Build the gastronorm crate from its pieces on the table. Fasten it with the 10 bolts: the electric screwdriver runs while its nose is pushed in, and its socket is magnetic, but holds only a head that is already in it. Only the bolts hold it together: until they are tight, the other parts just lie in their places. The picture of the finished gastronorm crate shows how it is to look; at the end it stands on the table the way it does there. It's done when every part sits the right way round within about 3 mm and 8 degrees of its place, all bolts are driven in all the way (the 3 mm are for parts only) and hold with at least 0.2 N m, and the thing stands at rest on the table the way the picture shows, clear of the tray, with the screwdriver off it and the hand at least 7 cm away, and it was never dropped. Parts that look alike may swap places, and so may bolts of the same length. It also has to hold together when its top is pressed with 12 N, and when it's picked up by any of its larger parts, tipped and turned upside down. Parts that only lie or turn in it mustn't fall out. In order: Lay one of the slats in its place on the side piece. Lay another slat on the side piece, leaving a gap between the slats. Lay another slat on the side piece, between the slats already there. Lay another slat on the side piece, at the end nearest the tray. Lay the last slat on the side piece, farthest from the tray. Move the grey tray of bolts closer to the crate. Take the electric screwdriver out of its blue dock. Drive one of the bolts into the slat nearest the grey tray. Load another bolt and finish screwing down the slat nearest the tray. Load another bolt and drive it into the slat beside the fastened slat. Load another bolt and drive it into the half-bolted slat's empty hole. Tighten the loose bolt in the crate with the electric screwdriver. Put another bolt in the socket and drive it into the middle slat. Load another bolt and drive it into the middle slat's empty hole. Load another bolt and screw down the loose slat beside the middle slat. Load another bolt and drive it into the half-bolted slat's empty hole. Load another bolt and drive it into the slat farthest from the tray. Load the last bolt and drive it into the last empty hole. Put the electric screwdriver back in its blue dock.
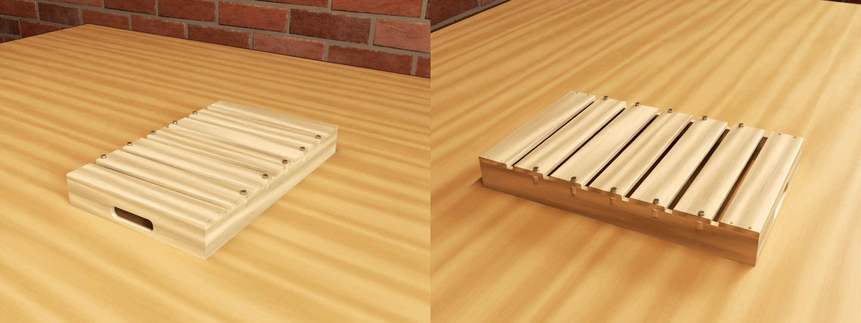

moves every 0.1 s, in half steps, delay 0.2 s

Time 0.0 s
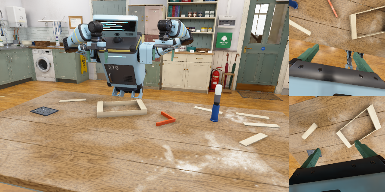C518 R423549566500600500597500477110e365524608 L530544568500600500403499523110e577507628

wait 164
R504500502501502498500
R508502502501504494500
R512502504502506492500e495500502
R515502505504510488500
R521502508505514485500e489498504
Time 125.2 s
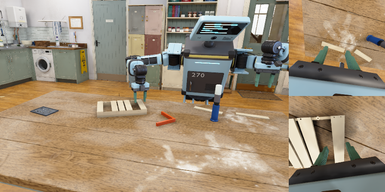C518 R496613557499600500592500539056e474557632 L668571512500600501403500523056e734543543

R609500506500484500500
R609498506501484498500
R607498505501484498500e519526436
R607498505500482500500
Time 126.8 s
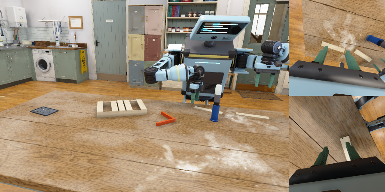C518 R590613561499600500561501579056e512569569 L668571512500600501403500523056e734542543

R553500502498492499500
R531500500501494498500
R513500500501498498500
hold
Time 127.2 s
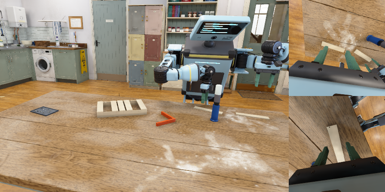C518 R605613561499600500555501583056e528566560 L668571512500600501403500523056e734542543

hold
hold
hold
hold
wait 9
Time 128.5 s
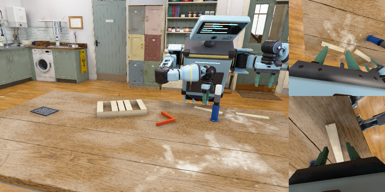C518 R606613561500600500555500584056e529566559 L668571512500600501403500523056e734542543

R500502500
R496518498
R493536496
R491542495
R491542495
R493534496
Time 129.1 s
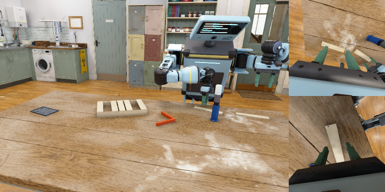C518 R605618560499600500555500584056e528568560 L668571512500600501403500523056e734542543

R496524498
R498518499
R500518500
R500512500
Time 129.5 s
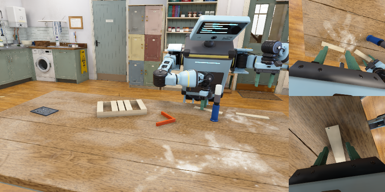C518 R603624560499600500555500584056e526572562 L668571512500600501403500523056e734542543

hold
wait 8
R500498500
R500496500
hold
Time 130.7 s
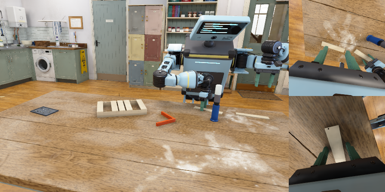C518 R603626560500600500555500584056e526573563 L668571512500600501403500523056e734542543

hold
R502500501500500500460
R502500501500500500460
R500500500500500500460
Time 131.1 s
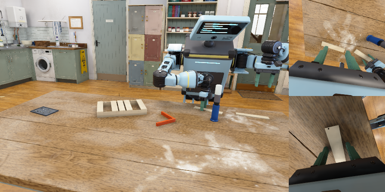C518 R603626560499600500555500584055e526573563 L668571512500600501403500523056e734542543

R500500500500500500463
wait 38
R500494500
R498476499
R493456501
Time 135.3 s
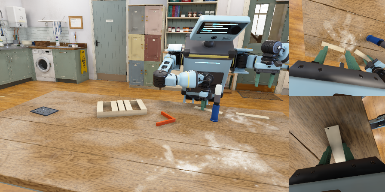C518 R604626560499600500555500584036e526573563 L668571512500600501403500523056e734542543

R476440499500502500500
R452440498500506500500
R422460494502510501500e427466528
R404480494502514501500
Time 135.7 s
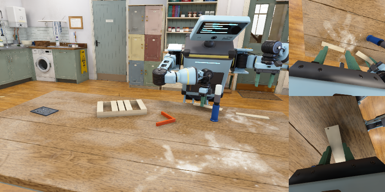C518 R601617560500600500555500583036e524569562 L668571512500600501403500523056e734542543

R398492493500516500500
R395496494499514502500
R396498492499514502500
R399496491500514500500
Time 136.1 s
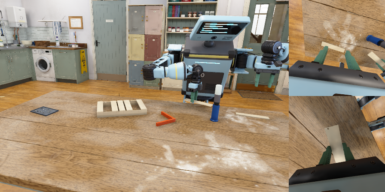C518 R582611558500600500563500578036e506564572 L668571512500600501403500523056e734542543

R398496493502514501500
R395496494502514501500
R394498493500514500500e446476585
R396498492499514502500
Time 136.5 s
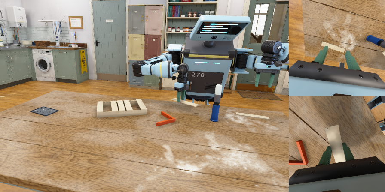C518 R560610557500600500571500571036e490561589 L668571512500600501403500523056e734542543

R396496492499514502500
R396496492500514500500
R396498492500514500500
R396498492500514500500
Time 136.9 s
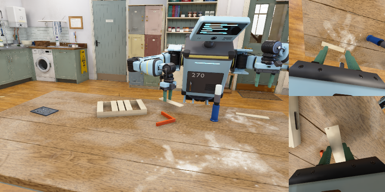C518 R537610555499600500578500563036e479557607 L668571512500600501403500523056e734543543

R396496492499514502500e488482554
R396496492499516502500 Le502502501
R397498495500516500500
R399500496500514500500
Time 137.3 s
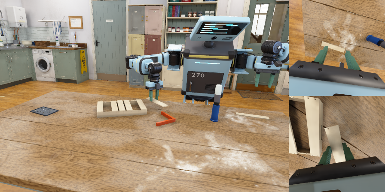C518 R514609554500600501584500554036e475554621 L668571512500600501403500523056e734542543

R398496493499514502500 L500498500
R398498493499514502500e497488514
R396496492500514500500
R396494492500514500500
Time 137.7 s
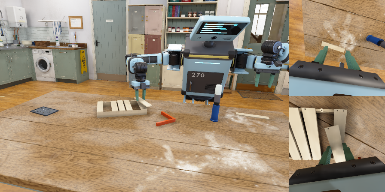C518 R491609552500600500590500544036e474552628 L668571512500600501403500523056e734543542

R396496492501514503500
R396498492501514503500
R396498492499514502500
R401498492499514502500
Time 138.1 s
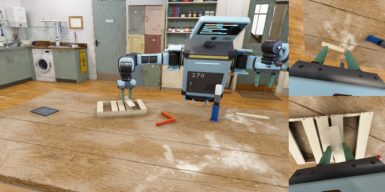C518 R469608551500600501594499535036e474551628 L668571512500600501403500523056e734543542

R411498493499512502500
R428498492499510502500
R445498494499508502500
R464498495
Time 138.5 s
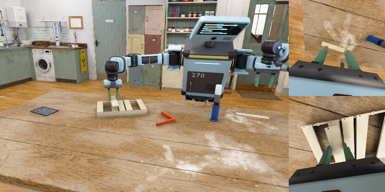C518 R447607550500600501597499525036e475552622 L668571512500600501403500523056e734543542

R484500496502502501500
hold
hold
hold
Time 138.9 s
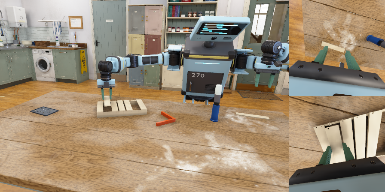C518 R439607549500600501598500521036e476552616 L668571512500600501403500523056e733543542

hold
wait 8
R498506504
R498522508497500501500
R498532513
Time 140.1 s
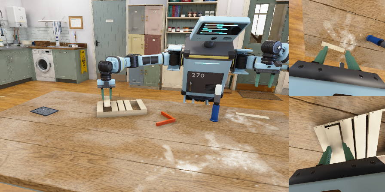C518 R439607549500600501598500521036e476552616 L668571512500600501403500523056e733543542

R497530510e499500511
R497524505
R501520503
R502516501
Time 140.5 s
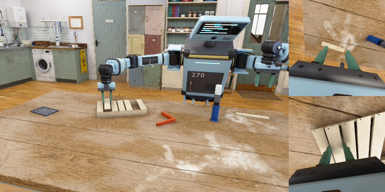C518 R438613551500600500598500521036e476553619 L668571512500600501403500523056e734543542

R500506500
hold
hold
hold
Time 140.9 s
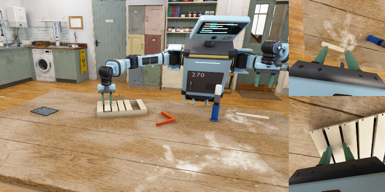C518 R438616551500600500598500521036e476554619 L668571512500600501403500523056e734543543

hold
hold
hold
hold
hold
hold
hold
hold
R498500499
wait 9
R500500500500500500514
R500500500500500500505
hold
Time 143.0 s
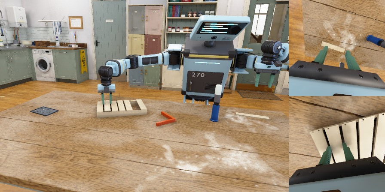C518 R438616551500600500598500521036e476554619 L668571512500600501403500523056e734543543

hold
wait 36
R502500501 L500500500500502500500
R511492501 L504510504500512500500
R523480498 L508522511500524500500e517498515
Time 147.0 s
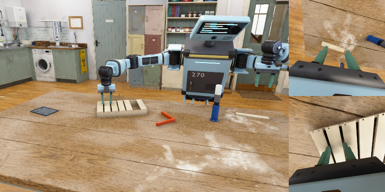C518 R438616551500600500598500521041e476554619 L668571512500600501403500523056e734543543

R547478495e495492522 L515536519500540500500
R572482496 L520548523500554500500e531512527
R587484497 L523556525500562500500
R594474492 L523550525499566502500
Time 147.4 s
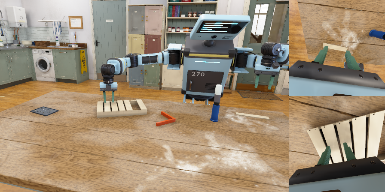C518 R444613550499600499598501521041e475552621 L670575514500600500408500540056e737544545

R600482493 L524560528502568501500
R600482493 L524558528500570500500
R599482494 L526556529500570500500
R599480494 L525556531500568500500
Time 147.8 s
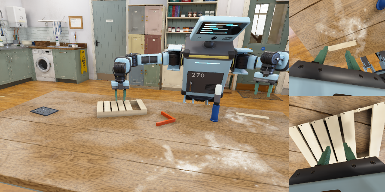C518 R464609549499600500598501521041e474552626 L675588520500600501438499578056e743548552

R599480494 L525558531500568500500
R599480494e503494477 L526558529500568500500
R599482494 L524552528500564500500
R600480493 L521546524500556500500
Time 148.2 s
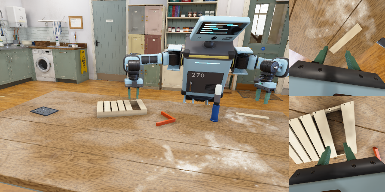C518 R485604548499600500598501521041e475552625 L680600527500600501486499599056e750551560

R598480493 L515536519500544500500
R597480495 L512526513500530500500
R588482495 L506512505500518500500
R577486494
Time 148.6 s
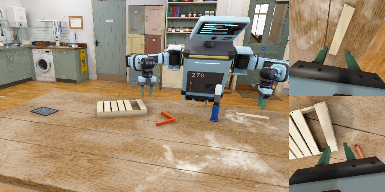C518 R507600547499600500598501521041e476552617 L684610532500600501527499596056e753552567

R558490496 L500500500
R542492497
R523496498
R507498499
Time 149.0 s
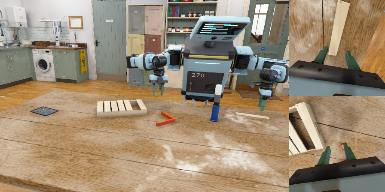C518 R524597546499600500598501521041e479552608 L685612533500600501535500594056e754552568

hold
hold
hold
hold
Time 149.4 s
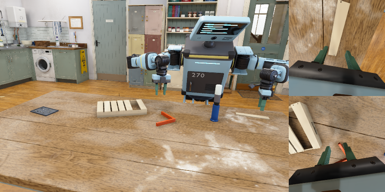C518 R526596545499600500598501521041e479552606 L685612533500600501535500594056e754552568

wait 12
L496510498
L491530495
L488544494
L487546495
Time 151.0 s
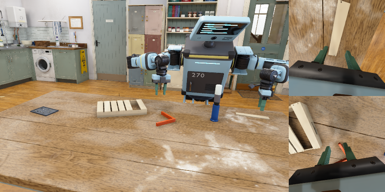C518 R526596545499600500598501521041e479552606 L685613533500600501535500594056e754553568

L488538496
L495528497
L498522499
L500520500
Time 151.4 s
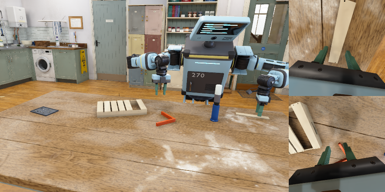C518 R526596545499600500598501521041e479552606 L682622532500600501535499594056e752556565

L500514500
L500506500
L500504500
hold
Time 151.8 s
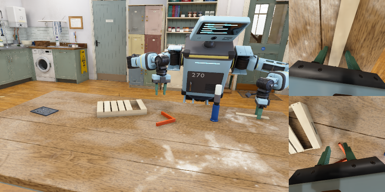C518 R526596545499600500598501521041e479552606 L682626532500600500535500594056e751558564

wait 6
L500502500
L500498500
L500496500e500492500
hold
hold
hold
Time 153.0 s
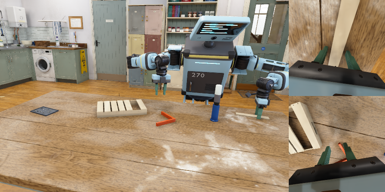C518 R526596545499600500598501521041e479552606 L682625532500600501535500594056e751557564

L500500500500500500460
L500500500500500500460
L500500500500500500460
L500500500500500500460
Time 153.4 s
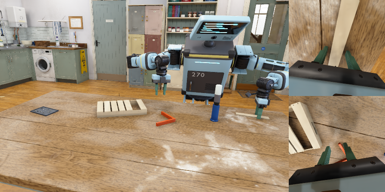C518 R526596545499600500598501521041e479552606 L682625532500600501535500594056e751557564

hold
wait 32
L500494500
L500476500
L496452498
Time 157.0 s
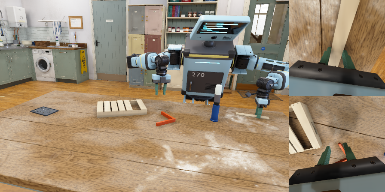C518 R526596545499600500598501521041e479552606 L682625532500600501535499594036e751557564

L487428495500504500500
L473414491500512500500
L456410485500526500500
L441414479501538498500e455484434
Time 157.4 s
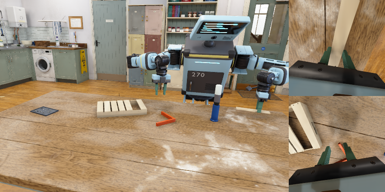C518 R526596545499600500598501521041e479552606 L680613531500600500537500593036e751555563

L433418477501542498500
L432420475500542500500
L431420476502542501500
L429420475500540500500
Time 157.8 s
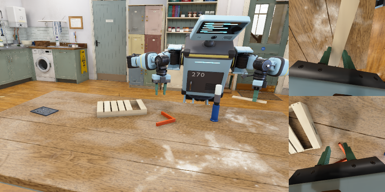C518 R526596545499600500598501521041e479551606 L667594526501600500561500579036e742551551

L429420475500540500500e429452446
L429420475500542500500e434426458
L429420475499542502500e437412470
Re501500498 L431420476499540502500e435418478
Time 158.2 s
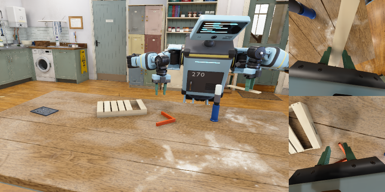C518 R526596545499600500598501521041e479551606 L652576521501600501583499556036e727545537

L438426477499536502500e439426487
L448442483500530500500e445448490
R500494500500500500500 L461448485499524502500e457452496
L474470489500516500500e472462502
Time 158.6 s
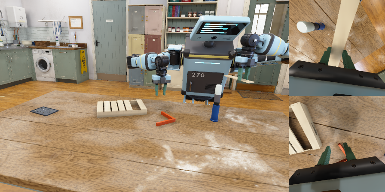C518 R526597545499600500598501521041e479552606 L638561516500600500595500530036e713527532

L488488494500508500500
hold
hold
hold
